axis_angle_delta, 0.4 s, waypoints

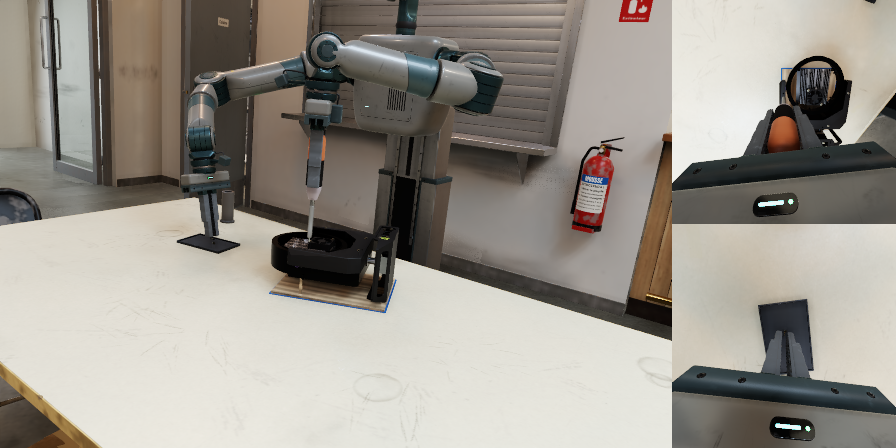R 631 -212 35, 0 21 -98, 99 -10 -2, 9. L 723 215 268, 0 -1 -100, -84 -55 0, 35. Base. Camera 1597 917 475, -78 -57 -26, -60 79 8

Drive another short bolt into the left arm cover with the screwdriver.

right position: 0.0 -0.3 0.0; rotation: -0.99 0.01 -0.15 11.9; gripper: 1.0
left position: 0.0 0.0 0.1; rotation: -0.59 -0.80 -0.05 0.1; gripper: 2.5
base: 0.0 0.0 0.0
